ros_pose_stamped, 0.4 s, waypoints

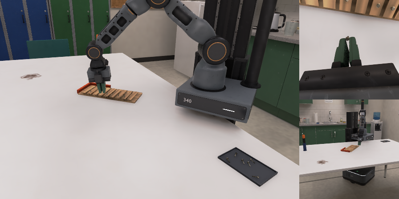R 269 -436 74, -15 2 -99, -53 84 10, 6. Base. Camera 1028 218 469, -81 -43 -41, -48 88 3
pose: {position: {x: 0.2692, y: -0.4358, z: 0.0742}, orientation: {x: 0.278, y: -0.958, z: -0.031, w: 0.068}}
gripper: {position: 0.0060}
base: {forward: 0.0000, left: 0.0000, turn_left: 0.000}

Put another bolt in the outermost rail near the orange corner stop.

pose: {position: {x: 0.2513, y: -0.5425, z: 0.0707}, orientation: {x: 0.220, y: -0.965, z: 0.020, w: 0.141}}
gripper: {position: 0.0000}
base: {forward: 0.0002, left: 0.0000, turn_left: 0.000}
